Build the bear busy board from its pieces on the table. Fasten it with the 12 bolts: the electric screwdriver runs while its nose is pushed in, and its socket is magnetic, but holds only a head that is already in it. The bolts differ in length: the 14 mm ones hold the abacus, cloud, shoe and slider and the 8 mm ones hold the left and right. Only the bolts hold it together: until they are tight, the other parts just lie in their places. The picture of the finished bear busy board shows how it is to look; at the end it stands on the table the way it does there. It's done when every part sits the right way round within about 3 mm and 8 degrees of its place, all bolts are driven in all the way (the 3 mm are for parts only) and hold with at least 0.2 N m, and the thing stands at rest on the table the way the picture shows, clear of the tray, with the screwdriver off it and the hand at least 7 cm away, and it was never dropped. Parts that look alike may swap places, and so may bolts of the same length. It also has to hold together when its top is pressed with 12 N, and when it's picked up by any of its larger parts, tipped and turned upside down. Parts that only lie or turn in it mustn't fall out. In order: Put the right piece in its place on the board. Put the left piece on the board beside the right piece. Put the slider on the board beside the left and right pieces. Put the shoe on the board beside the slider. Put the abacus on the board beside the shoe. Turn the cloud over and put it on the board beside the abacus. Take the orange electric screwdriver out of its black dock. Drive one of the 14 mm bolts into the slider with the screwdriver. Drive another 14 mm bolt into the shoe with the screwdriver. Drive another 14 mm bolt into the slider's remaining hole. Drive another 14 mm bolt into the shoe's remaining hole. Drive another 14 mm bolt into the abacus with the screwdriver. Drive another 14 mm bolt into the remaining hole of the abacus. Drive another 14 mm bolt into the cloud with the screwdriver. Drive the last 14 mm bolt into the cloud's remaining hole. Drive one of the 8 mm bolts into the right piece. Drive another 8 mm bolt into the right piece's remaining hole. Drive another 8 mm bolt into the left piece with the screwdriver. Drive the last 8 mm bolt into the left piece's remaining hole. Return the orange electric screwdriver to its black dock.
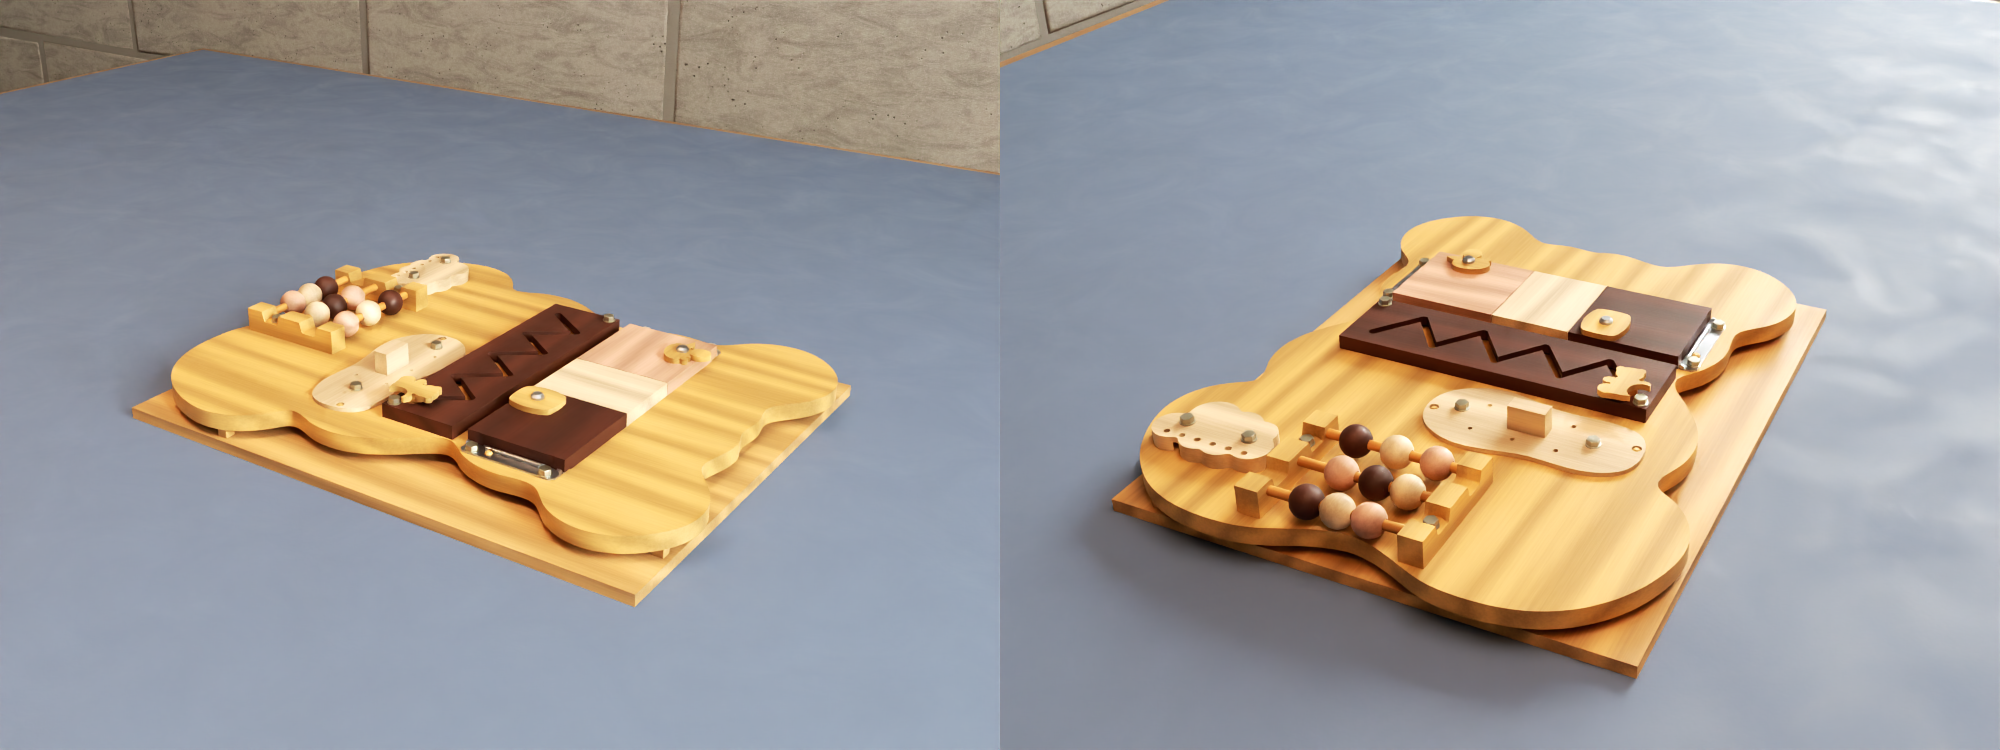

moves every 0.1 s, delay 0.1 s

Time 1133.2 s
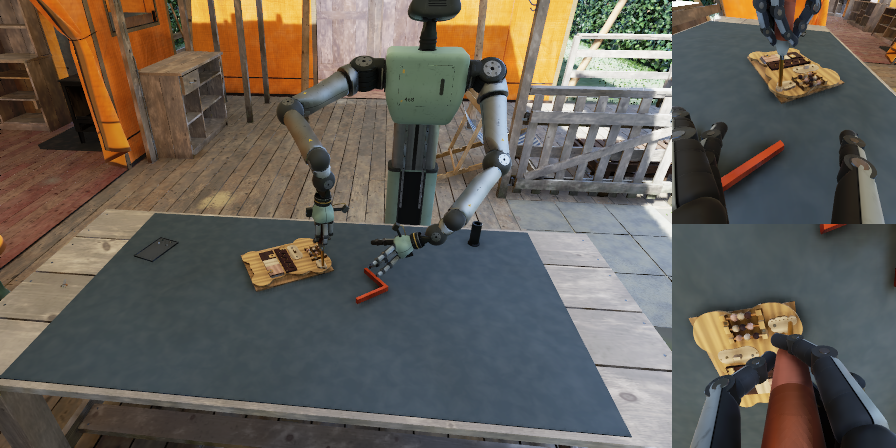C531 R486709576495600501532502405027t500483644i523496645m500528648r477500646e458610636 L534722571410542512513500599126t500576645i523398630m500426647r477398629e645651610

hold
R502502503i500503501
Rm500490498
hold
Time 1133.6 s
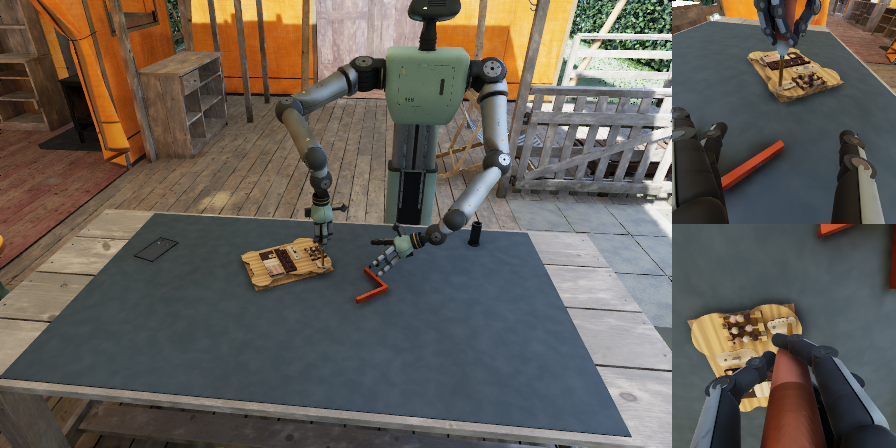C531 R485709576498600500532501405027t500483644i523496645m500527648r477500646e458610637 L534722571410542512513500599126t500576645i523398630m500426647r477398629e645651610

hold
hold
Ri500502501
hold
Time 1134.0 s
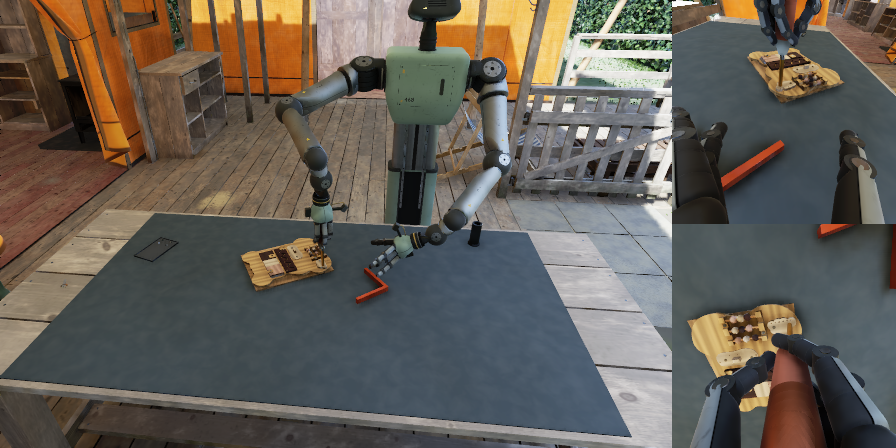C531 R485709576498600500532501405027t500483644i523496645m500527648r477500646e458610637 L534722571410542512513500599126t500576645i523398630m500426647r477398629e645651610

hold
hold
Rm500491498
hold
